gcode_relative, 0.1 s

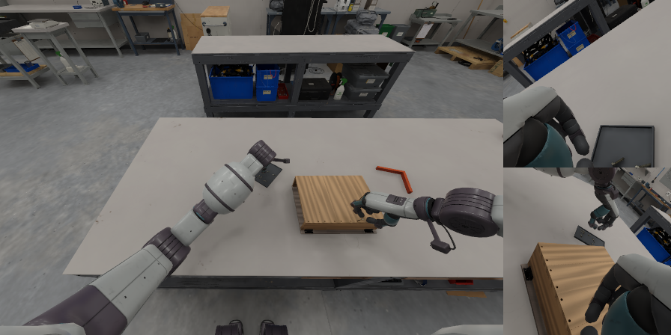R 423 -404 132, 4 -3 -100, 75 67 1, 0, tips 24 44 133, 27 73 136, 8 54 93. L 733 -60 48, 4 0 -100, -100 1 -4, 0, tips 24 -44 133, 27 -73 136, 8 -55 93. Base. Head 0 50. Camera 177 0 707, 64 0 -77, 0 -100 0

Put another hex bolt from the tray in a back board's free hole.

T1 G91 G1 X2.0 Y-6.2 Z-0.4 A0.8 B0.0 C-4.0 S0.0
T2 G91 G1 X0.0 Y0.0 Z0.0 A0.0 B0.0 C0.0 S0.5
